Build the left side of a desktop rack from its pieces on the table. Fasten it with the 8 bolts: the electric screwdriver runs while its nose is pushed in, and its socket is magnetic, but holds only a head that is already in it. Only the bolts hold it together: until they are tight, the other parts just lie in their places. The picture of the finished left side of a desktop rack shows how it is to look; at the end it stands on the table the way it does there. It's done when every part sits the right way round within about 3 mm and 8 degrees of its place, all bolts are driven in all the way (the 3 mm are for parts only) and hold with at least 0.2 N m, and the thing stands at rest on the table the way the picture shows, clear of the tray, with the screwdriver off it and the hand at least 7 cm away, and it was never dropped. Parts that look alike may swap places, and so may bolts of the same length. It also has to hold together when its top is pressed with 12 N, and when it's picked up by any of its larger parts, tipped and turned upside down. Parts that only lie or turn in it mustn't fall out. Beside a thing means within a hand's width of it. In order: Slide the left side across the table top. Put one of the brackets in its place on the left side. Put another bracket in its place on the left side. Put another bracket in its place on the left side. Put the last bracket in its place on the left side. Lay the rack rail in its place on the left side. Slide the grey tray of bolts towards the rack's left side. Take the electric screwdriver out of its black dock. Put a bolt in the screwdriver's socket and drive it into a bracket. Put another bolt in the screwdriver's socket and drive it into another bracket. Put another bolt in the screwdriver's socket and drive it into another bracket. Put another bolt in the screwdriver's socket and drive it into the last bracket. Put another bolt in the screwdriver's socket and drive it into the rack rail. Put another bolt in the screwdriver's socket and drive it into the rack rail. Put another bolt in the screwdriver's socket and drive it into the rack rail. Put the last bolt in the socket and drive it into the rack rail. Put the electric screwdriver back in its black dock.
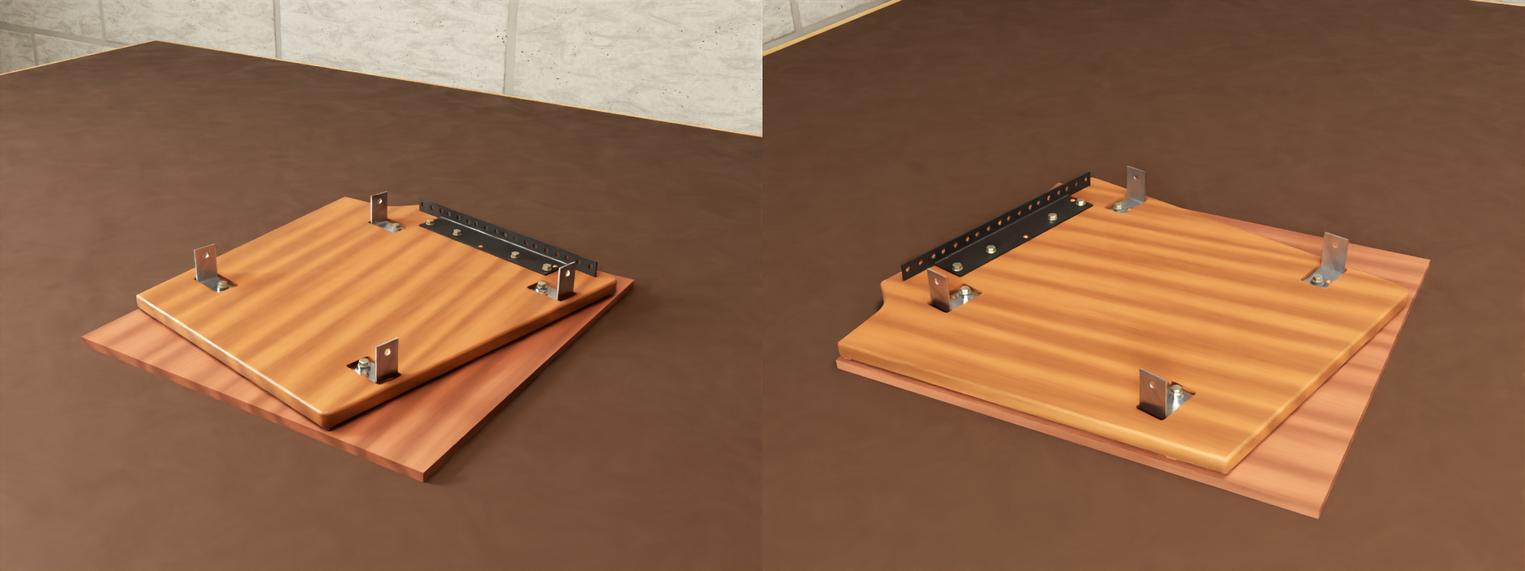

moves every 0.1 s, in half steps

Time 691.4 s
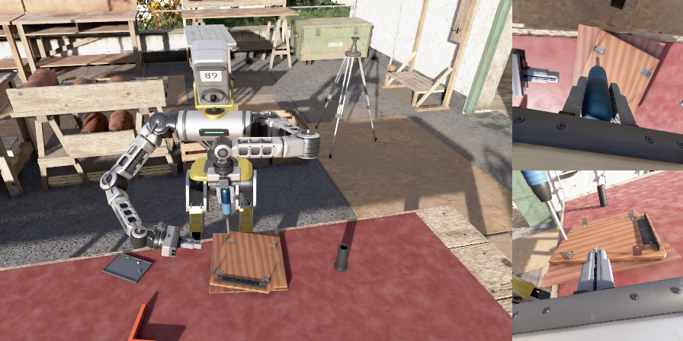C532 R454732493598519501501500400001e362704552 L475696511502600501600498501032e546646524

L448462450498500500500
L442458443
L440458442
L443466445
L451480454
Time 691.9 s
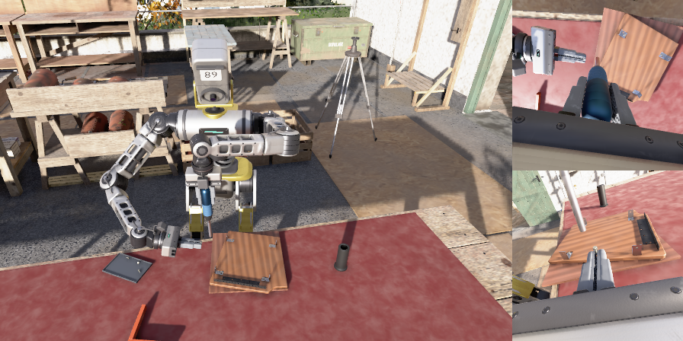C532 R454732493598520501501500400001e362703552 L460686496502600501600498501032e528641520

L461492464
L474502477
L485506487
L492504494
L498500498
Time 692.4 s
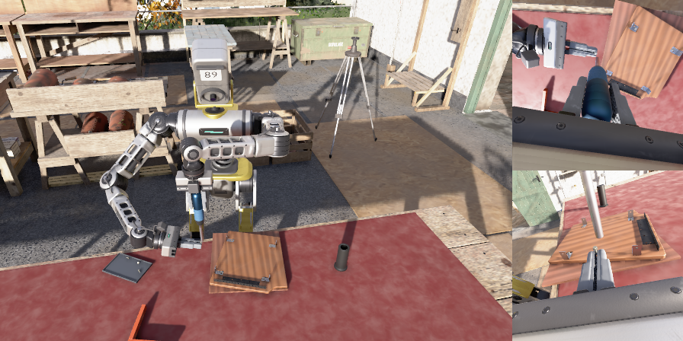C532 R454732493598519501501500400001e362703552 L454687491501600500600499501032e520642519

hold
hold
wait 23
L497500505500498500500
L492502510
L492506512500498500500
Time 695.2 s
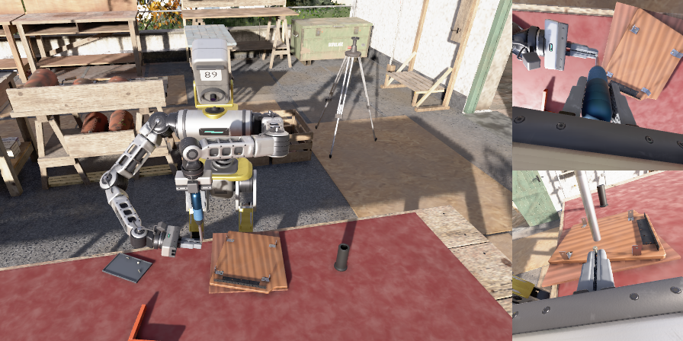C532 R454732493598519501501500400001e362703552 L453688493501600500600499502032e519642519

L494508512
R500498500 L497508505500498500500
L498508500
hold
L502502498
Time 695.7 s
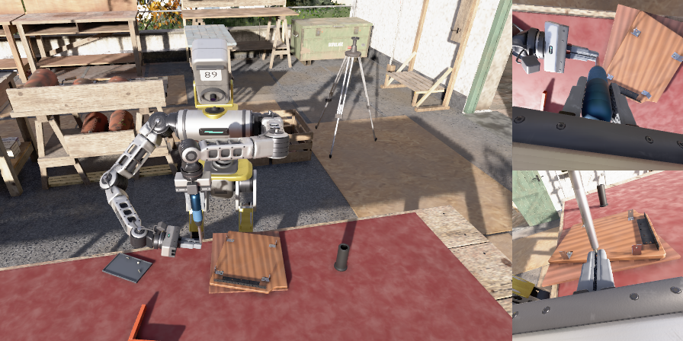C532 R454732493598520501501500400001e362703552 L453690493501600500600498503032e519643519

L502500500
L502500502
L501500504500500500500
R500498500500500498500 L499500504
hold
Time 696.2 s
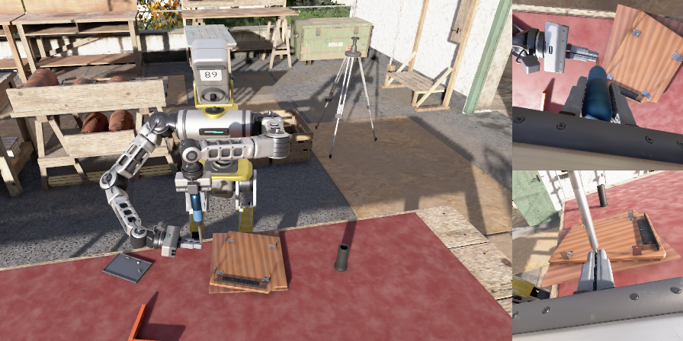C532 R454732493598520501501500400001e362703552 L453690494501600500600499504032e520643519

L496500501
L498500498
L497500497
L501500496
L503500497
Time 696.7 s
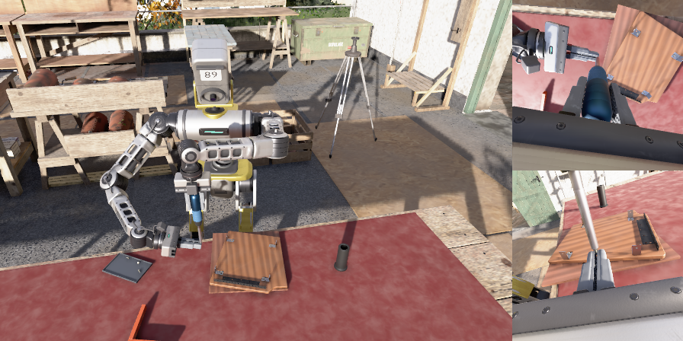C532 R454732493598519501501500400001e362704552 L453690493501600501600499503032e519643518

L504500499
L505500503
L503500503
L501500504500502498500
L498500502500514498500
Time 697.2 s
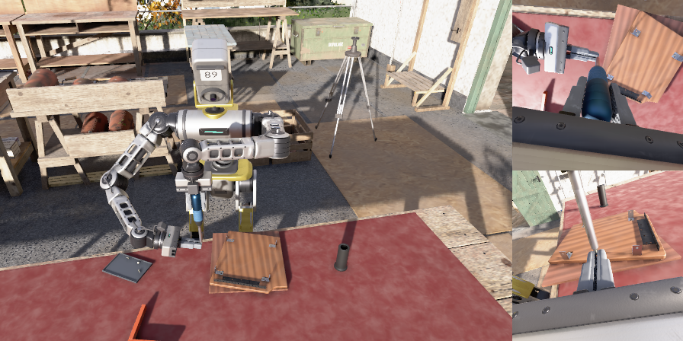C532 R454732493598519501501500400001e362704552 L453690494501600500600499503032e520643519

L500500500500526500500
L500502498500542500500
L500502498500556500500
L500500500500564500500
L500500500500566500500
